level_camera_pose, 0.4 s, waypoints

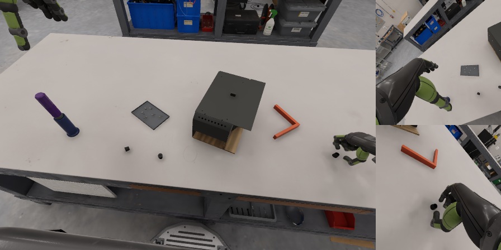R 558 575 302, 0 100 2, -21 -2 98, 15, tips 18 26 107, 17 68 108, 7 43 74, -10 40 66, -21 39 59. L -278 155 353, 0 100 0, -11 0 -99, 96, tips 15 12 123, 21 -106 124, 4 -106 125, -13 -107 122, -28 -104 102. Base. Head 6 53. Camera 595, 0 80 60, 100 0 0
R639644325500600502479498598015t500500500i500500500m500500500r500500500l500500500 L430539338500600500489500401096t500500500i500500500m500500500r500500500l500500500 B500500500 E500500

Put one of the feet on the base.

R639649326500600503479497598015
